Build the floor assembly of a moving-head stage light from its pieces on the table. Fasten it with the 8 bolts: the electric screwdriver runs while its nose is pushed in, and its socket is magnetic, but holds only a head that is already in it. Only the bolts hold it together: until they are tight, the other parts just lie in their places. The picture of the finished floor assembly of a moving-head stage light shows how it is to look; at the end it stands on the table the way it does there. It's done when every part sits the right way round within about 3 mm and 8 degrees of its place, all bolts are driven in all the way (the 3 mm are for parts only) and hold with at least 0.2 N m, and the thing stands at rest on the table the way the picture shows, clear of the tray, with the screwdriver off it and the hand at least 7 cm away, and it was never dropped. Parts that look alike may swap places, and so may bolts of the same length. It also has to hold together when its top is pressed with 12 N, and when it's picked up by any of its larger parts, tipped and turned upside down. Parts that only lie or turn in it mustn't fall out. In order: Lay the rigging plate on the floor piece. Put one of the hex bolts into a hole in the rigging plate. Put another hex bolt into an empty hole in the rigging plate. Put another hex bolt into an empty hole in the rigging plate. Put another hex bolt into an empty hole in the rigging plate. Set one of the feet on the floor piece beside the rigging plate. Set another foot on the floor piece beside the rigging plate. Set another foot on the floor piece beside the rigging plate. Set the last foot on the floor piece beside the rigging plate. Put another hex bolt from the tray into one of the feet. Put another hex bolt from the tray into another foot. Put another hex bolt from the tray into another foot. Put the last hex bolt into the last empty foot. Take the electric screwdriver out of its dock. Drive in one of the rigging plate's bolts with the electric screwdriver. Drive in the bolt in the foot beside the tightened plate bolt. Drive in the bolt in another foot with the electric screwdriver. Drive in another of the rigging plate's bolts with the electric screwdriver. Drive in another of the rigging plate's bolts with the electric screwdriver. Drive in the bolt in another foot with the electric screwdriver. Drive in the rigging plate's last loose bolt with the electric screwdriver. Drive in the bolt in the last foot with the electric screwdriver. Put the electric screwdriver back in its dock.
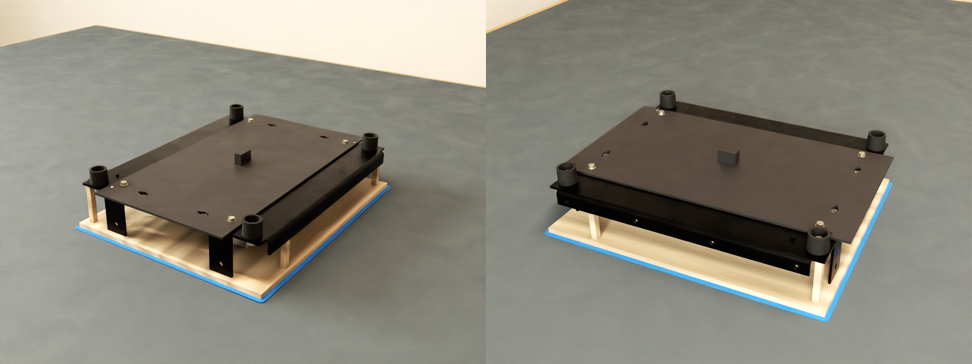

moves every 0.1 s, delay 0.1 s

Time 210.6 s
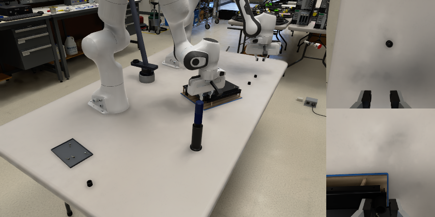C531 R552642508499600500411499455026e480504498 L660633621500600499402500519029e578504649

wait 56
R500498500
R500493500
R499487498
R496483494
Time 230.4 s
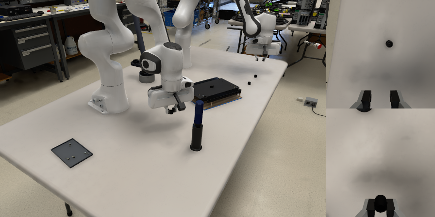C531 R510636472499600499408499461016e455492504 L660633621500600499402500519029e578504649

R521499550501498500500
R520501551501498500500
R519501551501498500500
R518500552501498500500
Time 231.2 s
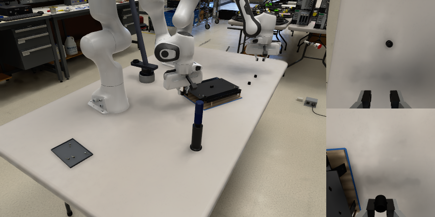C531 R525636515500600499410499457016e459493513 L660633621500600499402500519029e578504649

R512499553501498500500
R512499554e515505497
R510501549
R507503542501499500500
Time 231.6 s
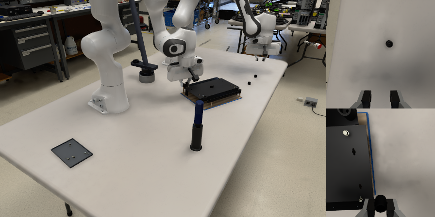C531 R529635537500600499410499456016e464494513 L660633621500600499402500519029e578504649

R505507531
R503508520
R502509510
R501509505
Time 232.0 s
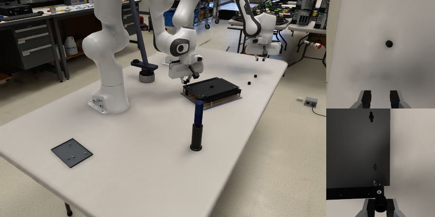C531 R531638547499600500411499455016e471497511 L660633621500600499402500519029e577504649

R500509502
R500508500
R500505500501499500500
hold
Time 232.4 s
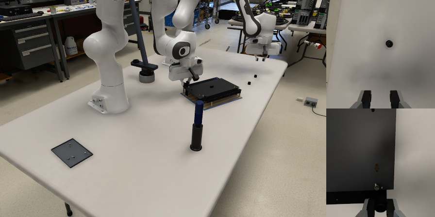C531 R531641547499600500411499455016e475499510 L660633621500600499402500519029e577504649

R500500500
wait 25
R500501500
hold
R500501500
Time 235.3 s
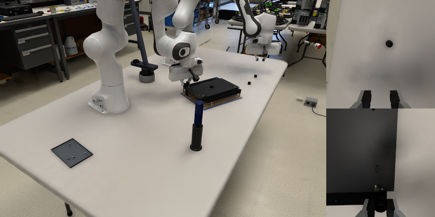C531 R531642547499600501411499454016e475499510 L660633621500600499402500519029e578504649

R501501500
hold
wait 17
R500499499
R499499499
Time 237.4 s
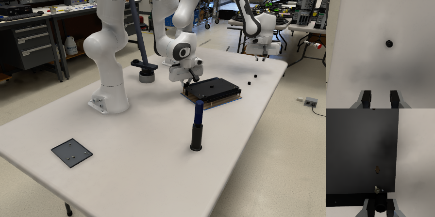C531 R531642547499600501411499454016e475499510 L660633621500600499402500519029e578504649

hold
R500501500
hold
hold
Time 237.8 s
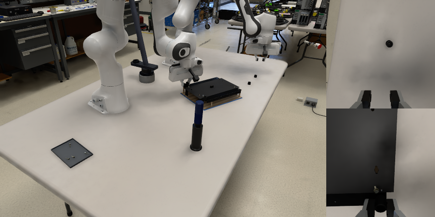C531 R531642547499600501411499454016e476499510 L660633621500600499402500519029e578504649

hold
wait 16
R499499500
hold
R500500501
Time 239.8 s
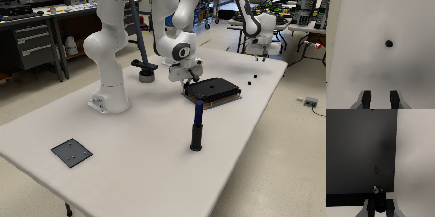C531 R531642547499600501411500454016e475499510 L660633621500600499402500519029e578504649

R500502501
hold
hold
hold
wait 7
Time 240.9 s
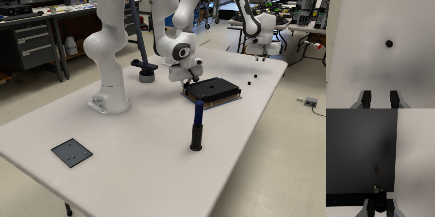C531 R531642547499600501411500454016e476499510 L660633621500600499402500519029e578504649

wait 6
R500501500500500500515
R500501500500500500509
hold
R500500499
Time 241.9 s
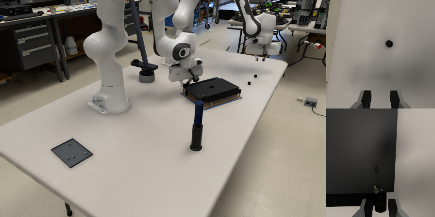C531 R531642547499600501411499454026e476500510 L660633621500600499402500519029e578504649

hold
R500499500
hold
hold
hold
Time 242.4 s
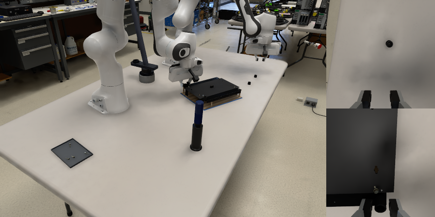C531 R531642547499600501411500454025e475499510 L660633621500600499402500519029e578504649

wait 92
R500499500 L500500499
R500493500 L497500495
R500486498 L494501490500499500500
R500482493 L489501482500497500500
R500482486500500500488 L485502475500494500500
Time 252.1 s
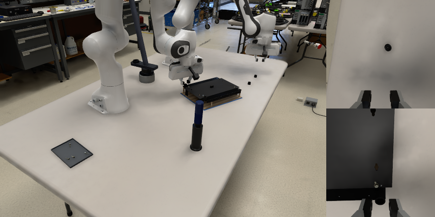C531 R530637546499600501411500454025e469496511 L657633617500600499401500517029e577503647

R499484473 L479502467500491500500
R498487461 L475504463501488500500
R497491452 L473504459501487499500
R495495449 L473506459500486500500
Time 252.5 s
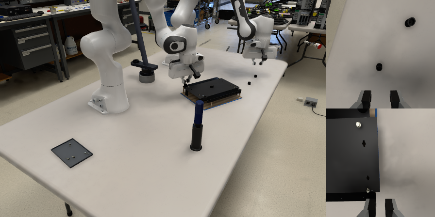C531 R530632531500600501411500454013e458493516 L647635602501600500400501500029e574503642

R494498446 L474509459499486500500
R493499445 L475513460500486500500
R491499444 L477518464500487500500
R490500445 L481522471500489500500
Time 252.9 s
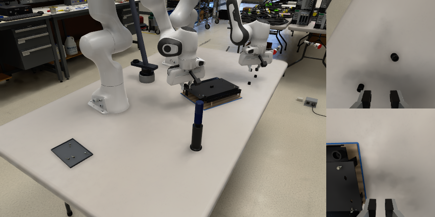C531 R527631508500600502411500454013e455492516 L637640585501600500402501479029e573506634

R487501446 L487525480500492500500
R483502448 L492524487500495500500
R481501448 L496520494499497500500
R479501448 L498514498
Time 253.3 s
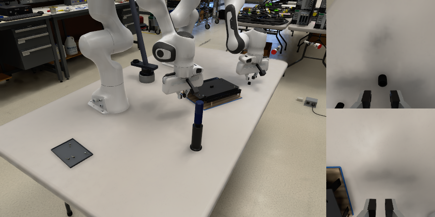C531 R520632487500600502411500454013e454492511 L633649579501600500405501470029e576511627

R476501450 L500506499500500500500
R473501452 L500502500
R471500454
R469500455
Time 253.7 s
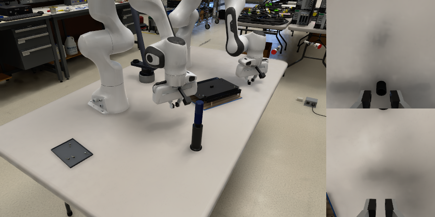C531 R509632466500600501411501454013e452491507 L632651579501600500405501470029e576512626

R466500458
R463501460
R460501462
R459502465
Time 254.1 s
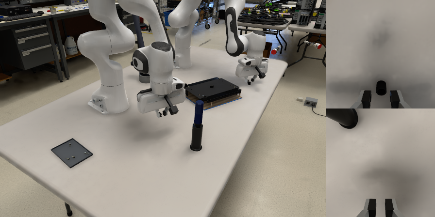C531 R494632450500600501411501454013e449491503 L632651579501600500405501470029e576512626

R457501469
R454501472
R450501473
R448502475
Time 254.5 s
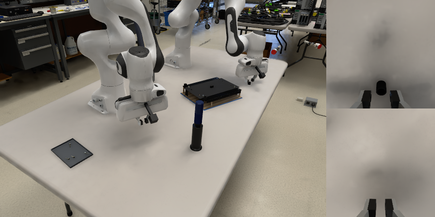C531 R475633438500600501411501454013e445491499 L632651579501600500405501470029e576512626

R447502477
R448503479
R447503483
R447503486499501501500
